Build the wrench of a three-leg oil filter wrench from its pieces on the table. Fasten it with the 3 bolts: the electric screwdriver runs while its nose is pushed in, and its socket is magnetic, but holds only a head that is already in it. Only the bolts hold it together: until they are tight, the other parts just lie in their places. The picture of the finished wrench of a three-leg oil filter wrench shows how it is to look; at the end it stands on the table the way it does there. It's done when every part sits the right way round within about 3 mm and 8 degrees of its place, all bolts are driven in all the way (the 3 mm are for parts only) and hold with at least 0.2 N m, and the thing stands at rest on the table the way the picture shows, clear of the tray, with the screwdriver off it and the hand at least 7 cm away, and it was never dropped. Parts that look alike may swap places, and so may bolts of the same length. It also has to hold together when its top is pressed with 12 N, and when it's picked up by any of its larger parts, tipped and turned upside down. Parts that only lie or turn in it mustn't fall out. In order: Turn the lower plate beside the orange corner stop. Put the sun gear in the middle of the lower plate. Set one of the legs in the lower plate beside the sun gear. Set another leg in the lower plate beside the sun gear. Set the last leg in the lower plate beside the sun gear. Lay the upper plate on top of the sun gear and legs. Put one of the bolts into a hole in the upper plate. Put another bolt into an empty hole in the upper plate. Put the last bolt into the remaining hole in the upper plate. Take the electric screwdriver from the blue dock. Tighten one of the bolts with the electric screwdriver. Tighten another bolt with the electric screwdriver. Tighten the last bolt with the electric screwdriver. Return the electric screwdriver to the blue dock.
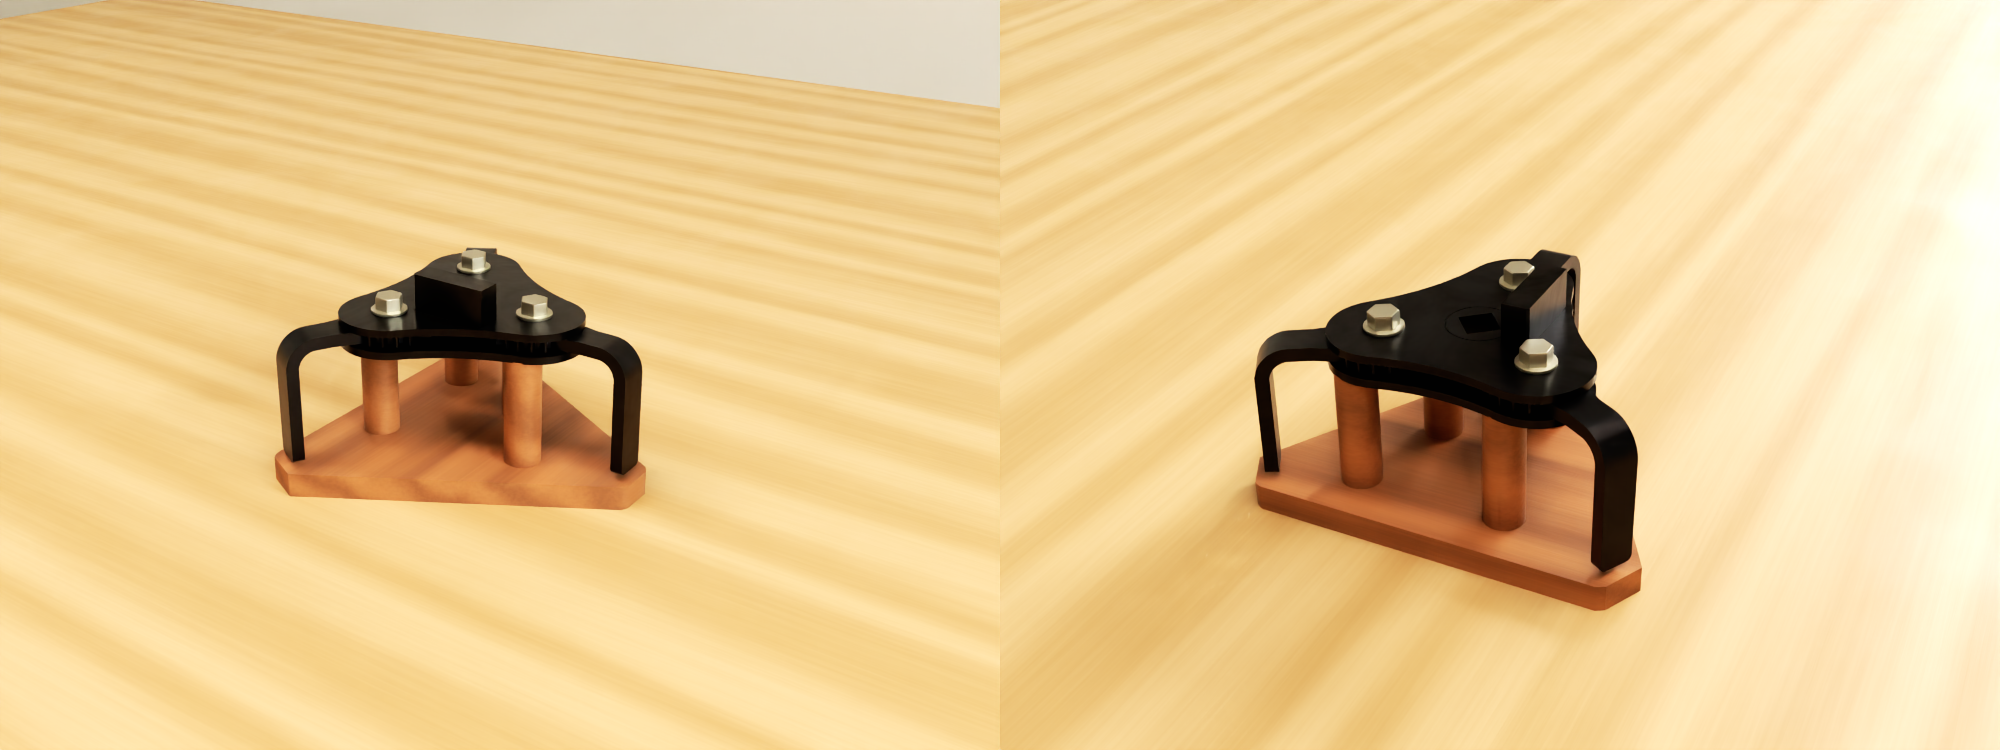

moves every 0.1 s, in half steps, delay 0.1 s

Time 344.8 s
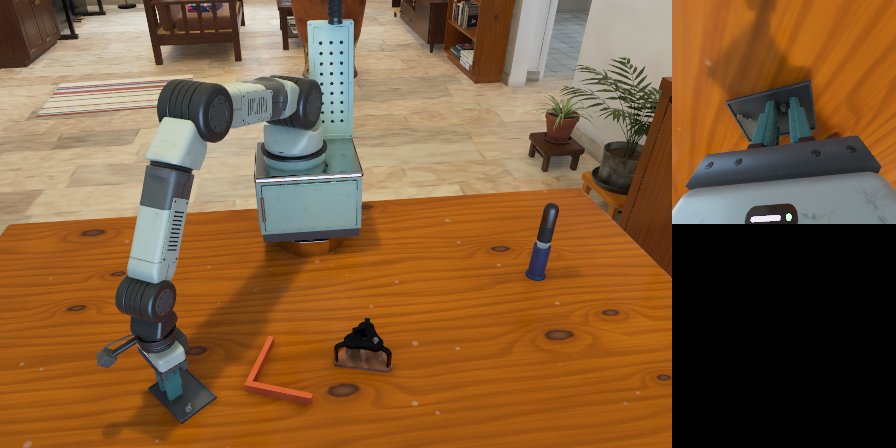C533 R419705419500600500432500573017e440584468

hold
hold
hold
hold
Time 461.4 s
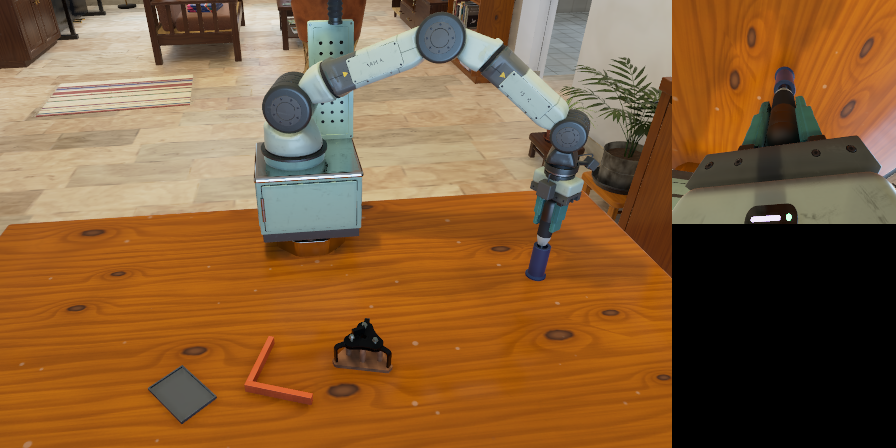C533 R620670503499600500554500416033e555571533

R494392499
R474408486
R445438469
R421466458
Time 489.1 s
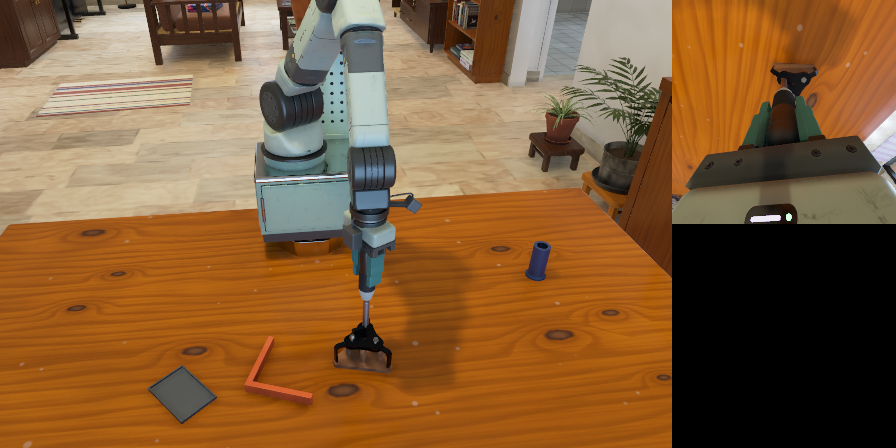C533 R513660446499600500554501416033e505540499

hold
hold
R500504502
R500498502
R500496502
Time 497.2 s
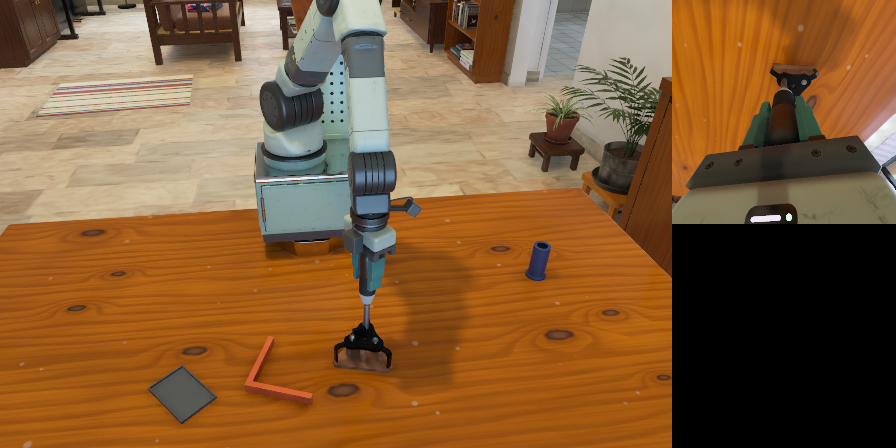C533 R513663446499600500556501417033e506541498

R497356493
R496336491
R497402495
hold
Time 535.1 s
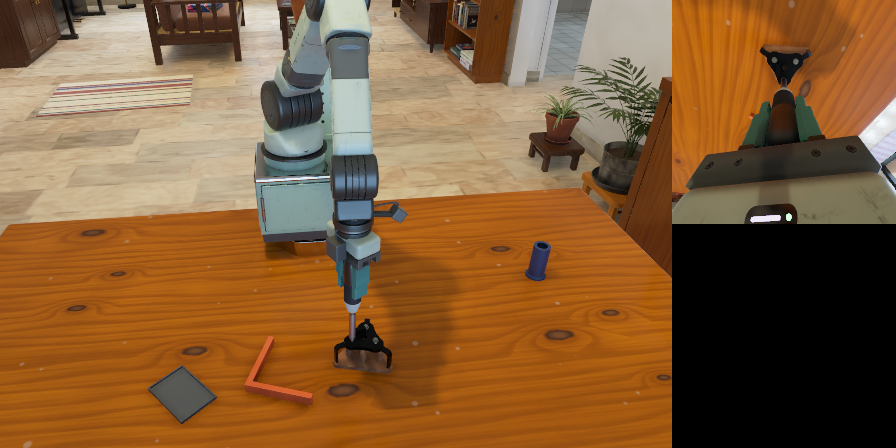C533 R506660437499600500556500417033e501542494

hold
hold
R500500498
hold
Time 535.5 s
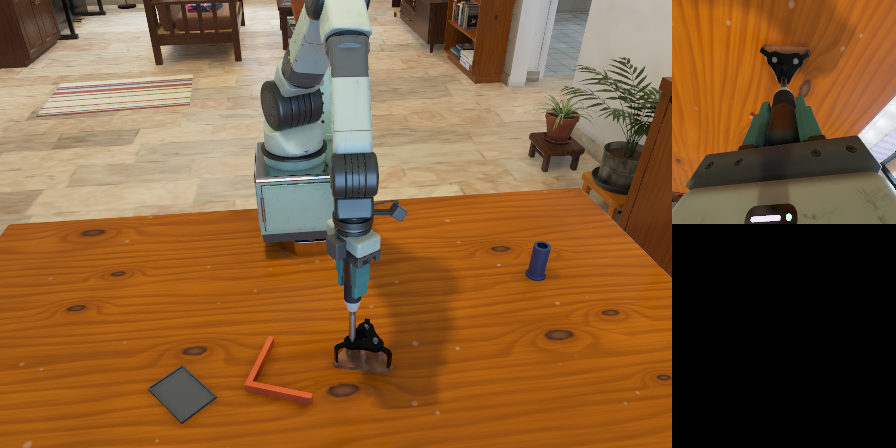C533 R506659437499600500556500417033e501542494

hold
R498498498
R498498500
R500500502
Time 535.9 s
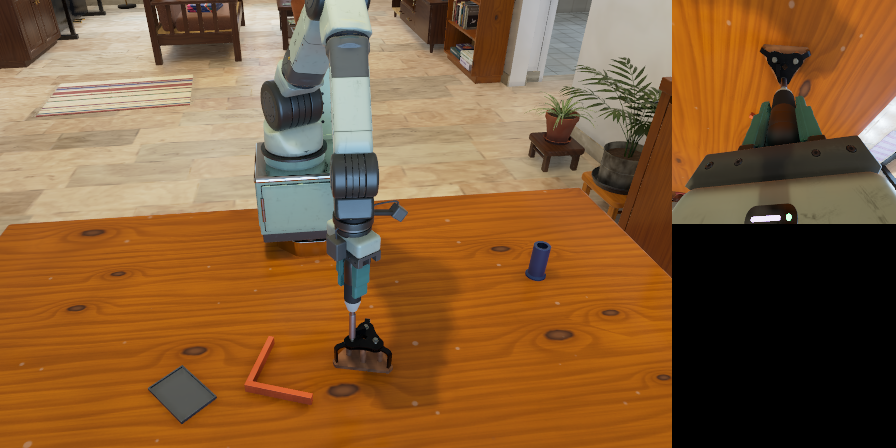C533 R506659437499600500556501417033e501542494

hold
R502500502
R502498500
R502498498
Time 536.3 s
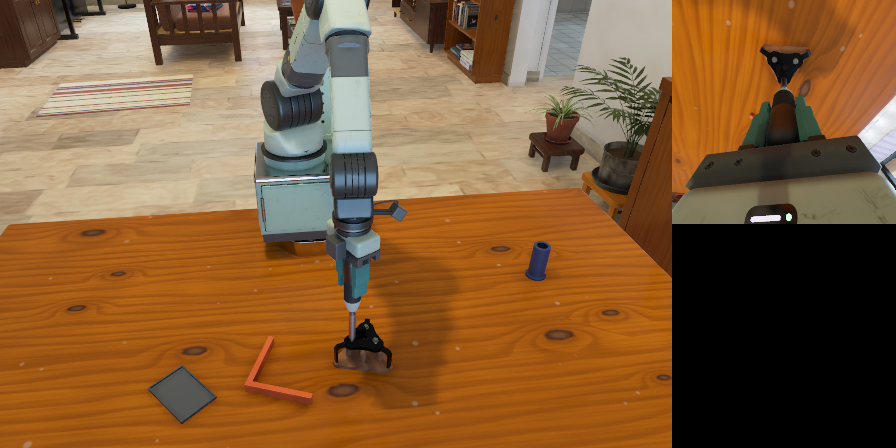C533 R506659437499600500556500417033e501542494

hold
R498500498
R498500500
hold
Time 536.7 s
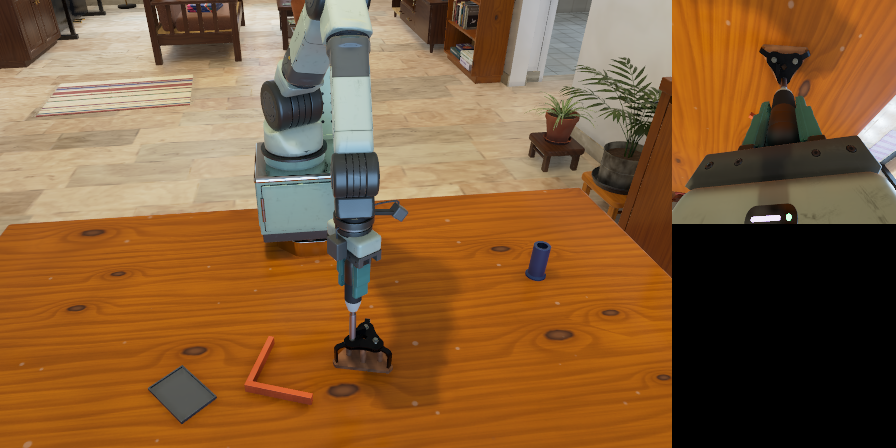C533 R506659437499600500556500417033e501542494

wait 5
R500500500
R500506502
R500510502
R500512502
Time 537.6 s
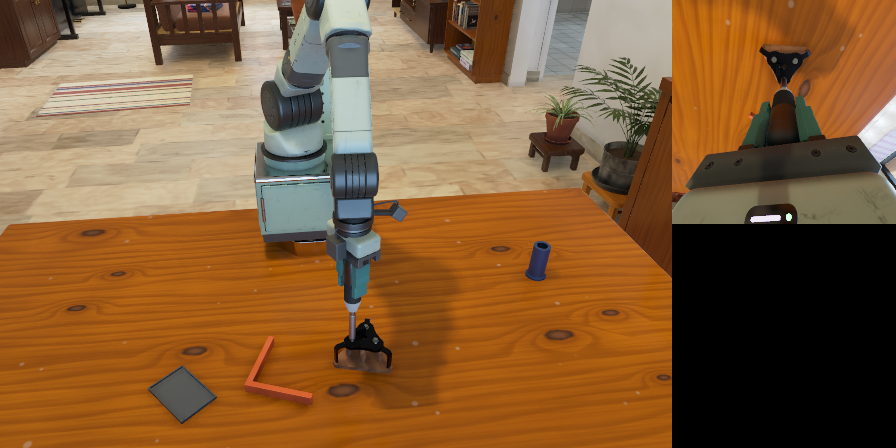C533 R506659437499600500556500417033e501542494

hold
hold
hold
R502510500
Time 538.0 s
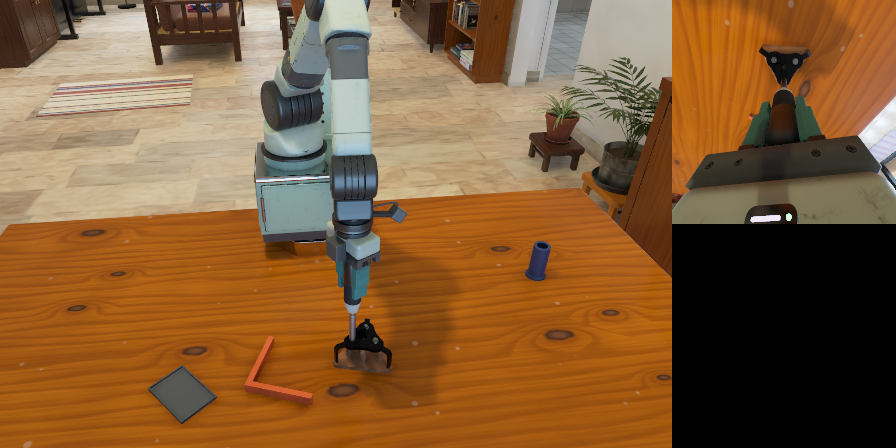C533 R506660437500600499556500417033e501542494

hold
R500508500
hold
R500508502
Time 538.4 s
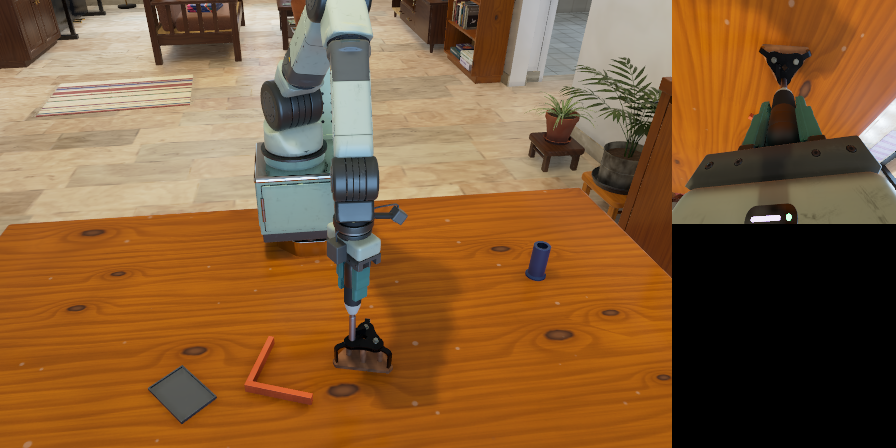C533 R506661437499600500556500417033e501543493

hold
hold
R500508500
hold
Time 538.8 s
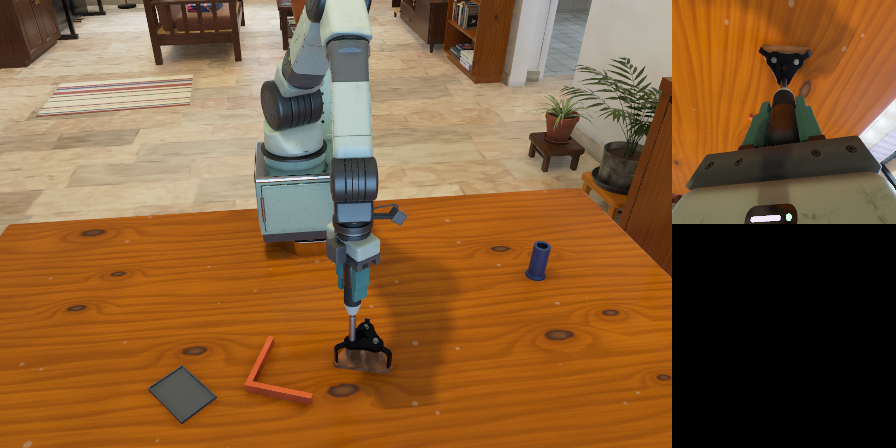C533 R506661437499600499556500417033e501543493

hold
hold
hold
hold
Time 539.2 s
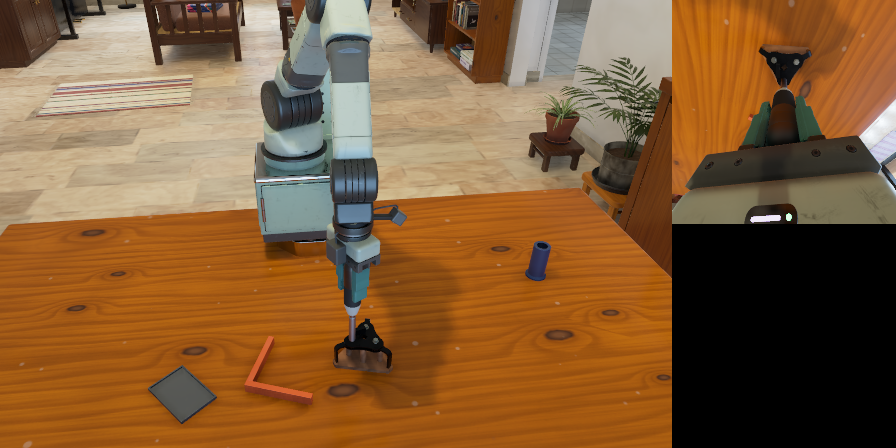C533 R506662437499600500556500417033e501543493

hold
hold
R500508502
R500514502
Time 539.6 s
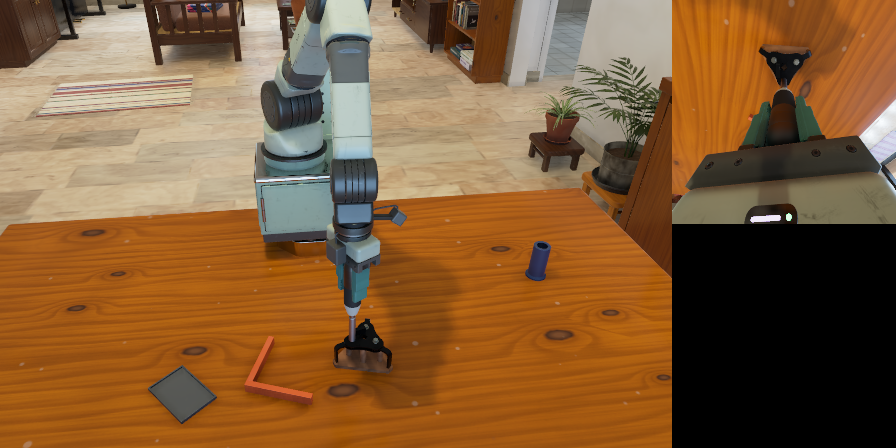C533 R506662437499600500556500417033e501543493

R500516500
R502514500
hold
R500514502
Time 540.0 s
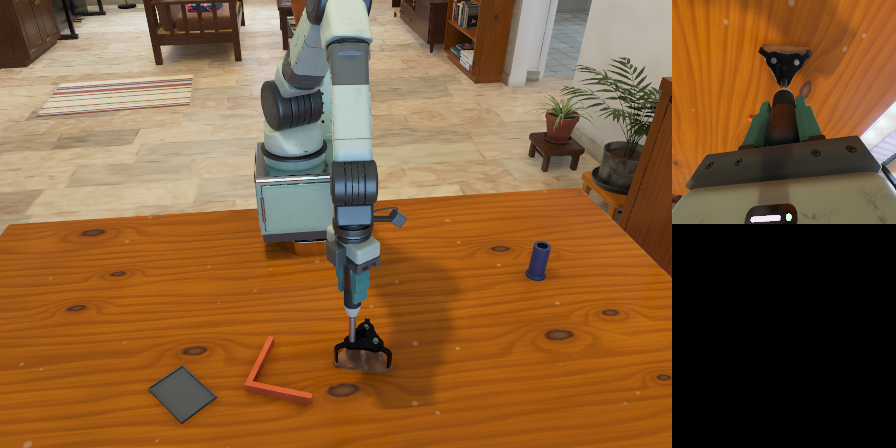C533 R506662437499600500556500417033e501544492

R500514502
hold
R502516502
hold
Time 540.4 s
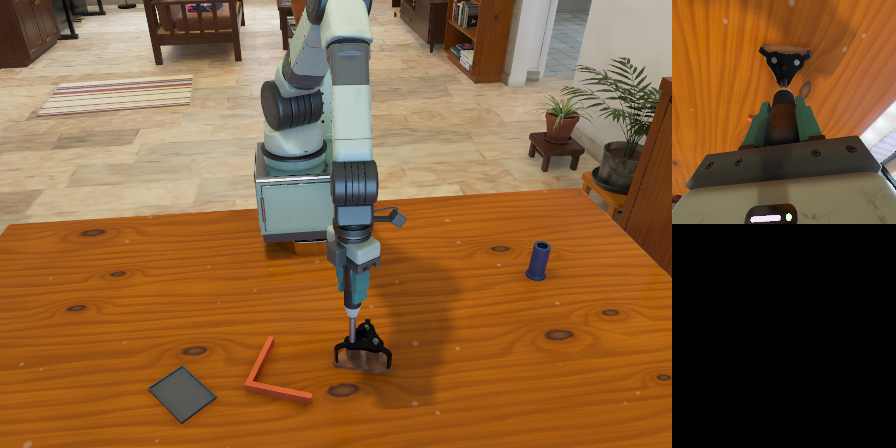C533 R506663437499600500557500418033e501544493

hold
hold
hold
hold
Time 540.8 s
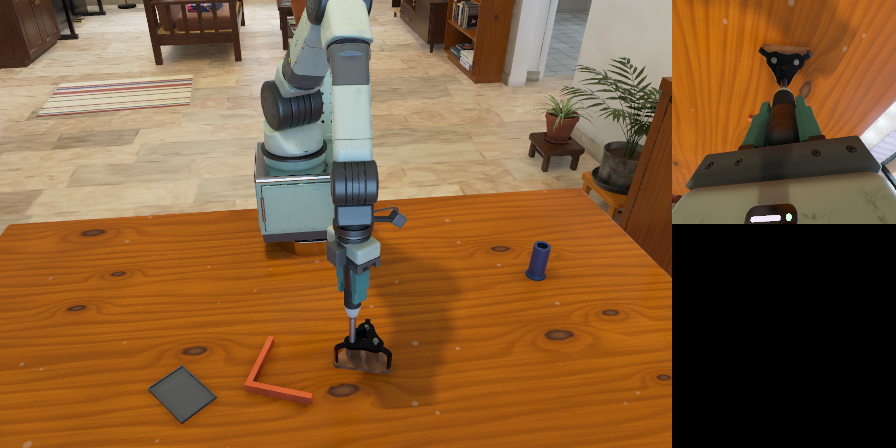C533 R506663437499600500556500417033e501544492

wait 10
R500516502500498500500
R500520502500496500500
R500522500500494500500
R502524502
hold
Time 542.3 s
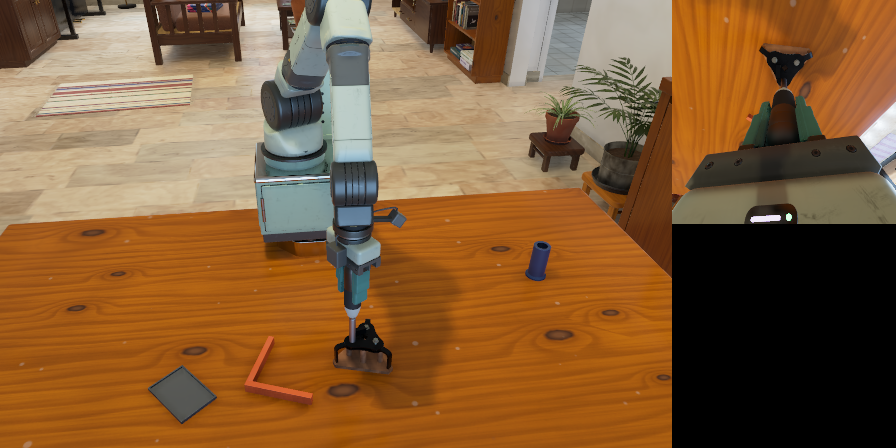C533 R506663437499600500559501419033e501544492

hold
R500524502
hold
hold
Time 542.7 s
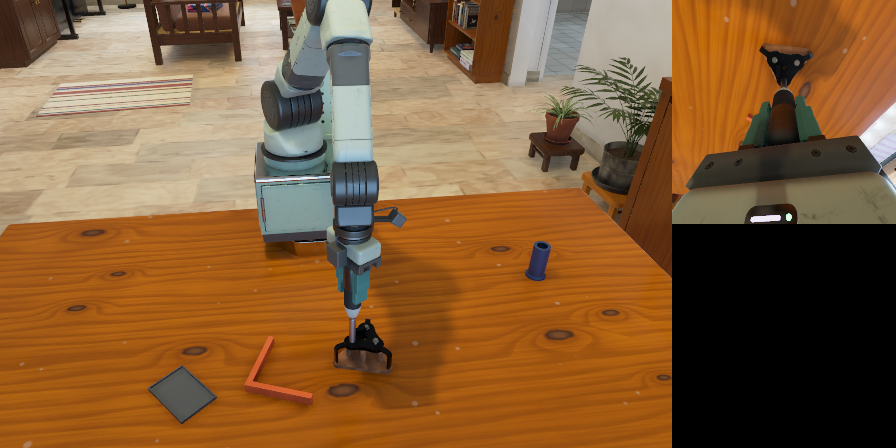C533 R506663437499600500559501419033e501544492

hold
R503484503
R509384506
R510326508
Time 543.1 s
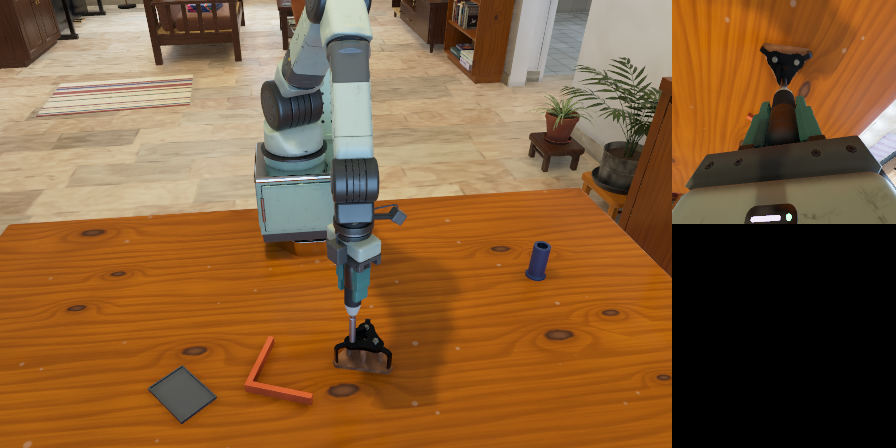C533 R506659437499600500559501419033e501543493

R505372505
R502458502
hold
hold
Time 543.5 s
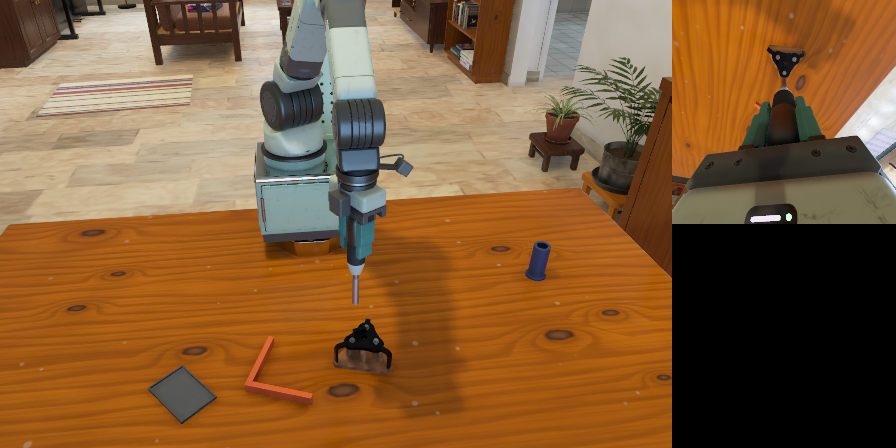C533 R507638438499600500559500419033e497533505

R500498500
R505506497
R516520493
R529538490
R542556487
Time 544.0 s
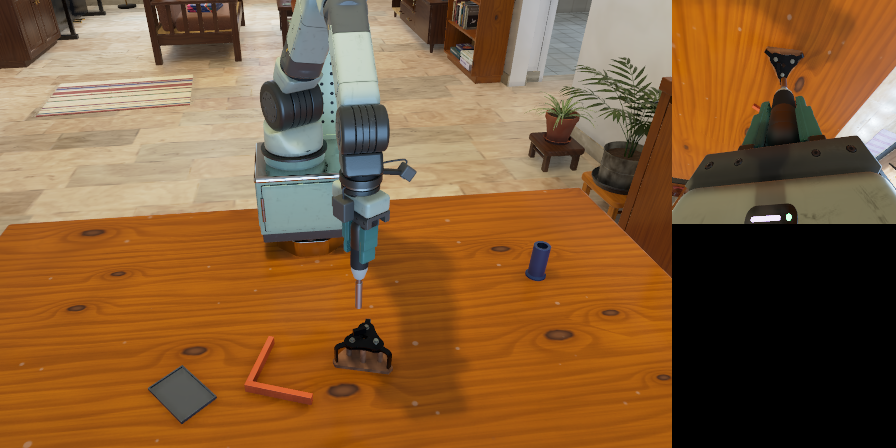C533 R509640438499600500559500419033e498535504

R540562484
R527556488
R512540492
R504520499
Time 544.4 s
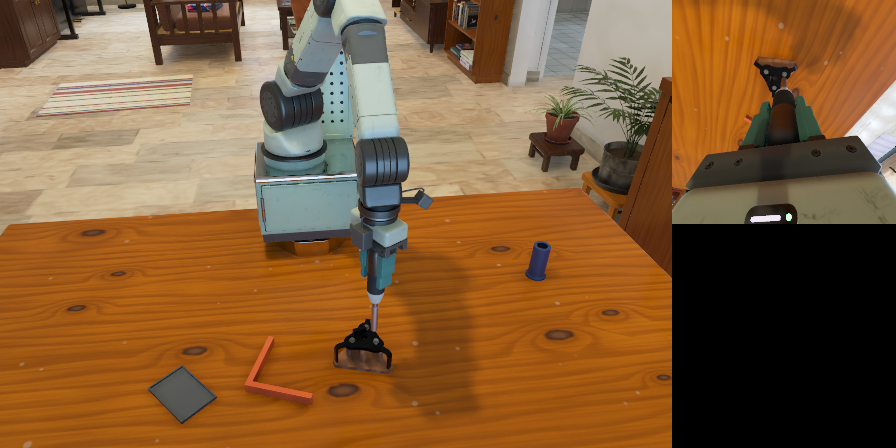C533 R516653435499600500559500419033e505542497

hold
hold
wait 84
R500500500
R502506500
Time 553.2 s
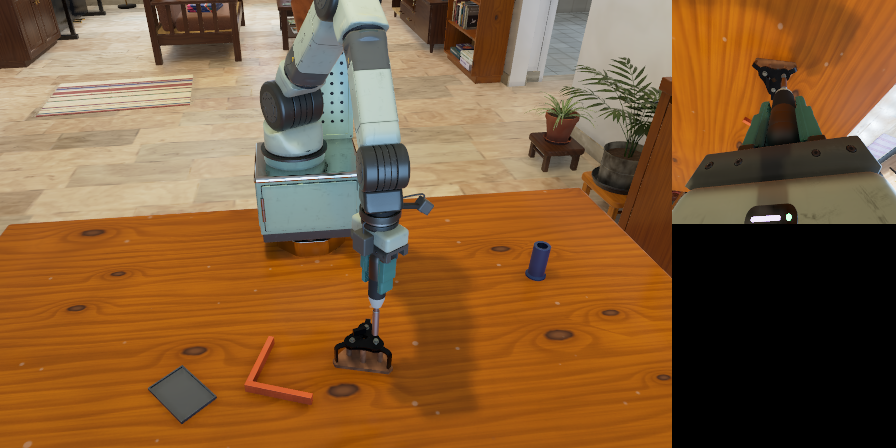C533 R517655435499600500559500419033e505543496

R504510501
R503514503
R502514500
R500512500
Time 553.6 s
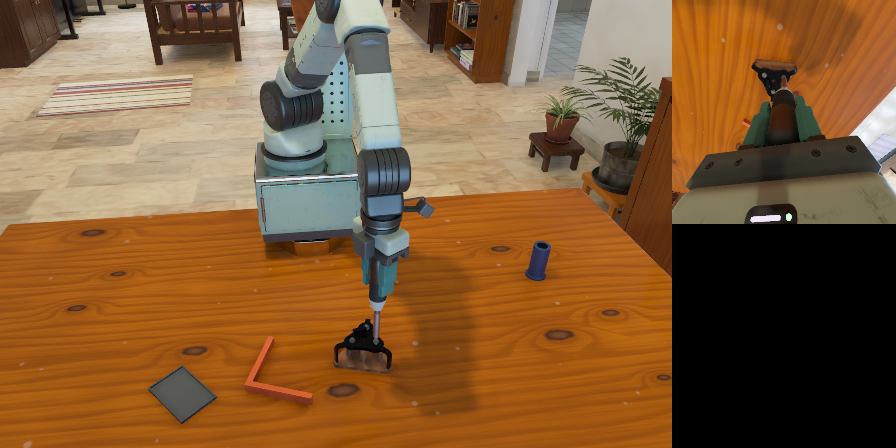C533 R517657435499600500559500419033e506544495

R500506500
R500506500
R500504500
R500504500
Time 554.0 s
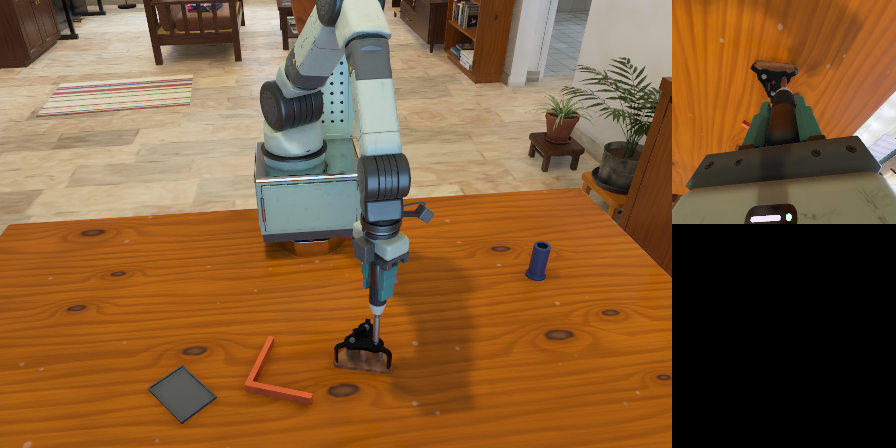C533 R517659435499600500559500419033e506545494

hold
R500502500
R500502500
hold
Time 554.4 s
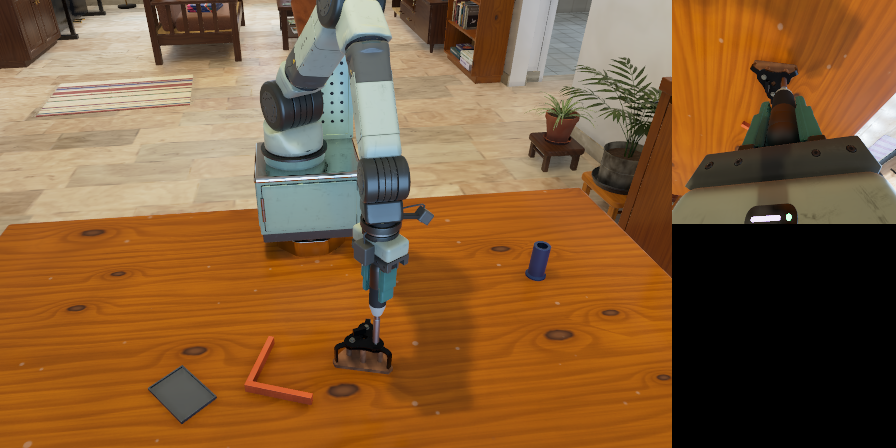C533 R517660435499600500559500419033e506545493

R500502500
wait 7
R500504500
R500510498
R500514498
R500512500
R500510500
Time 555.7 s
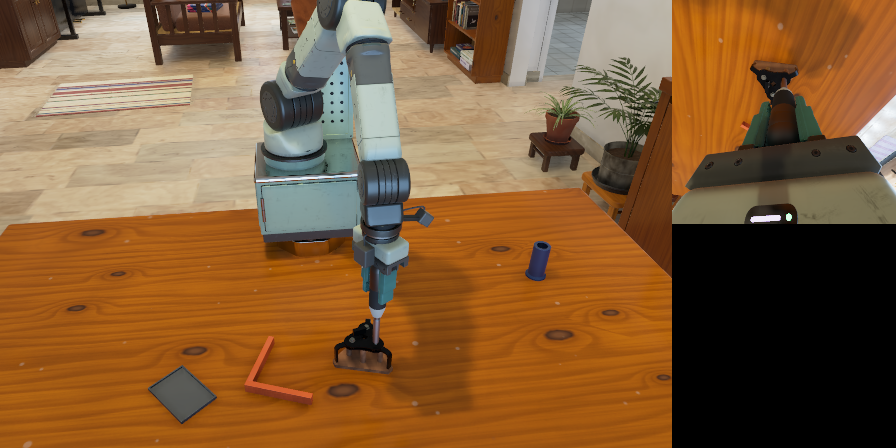C533 R517661435499600500559501419033e507546493

R500512502
hold
R500514502
hold
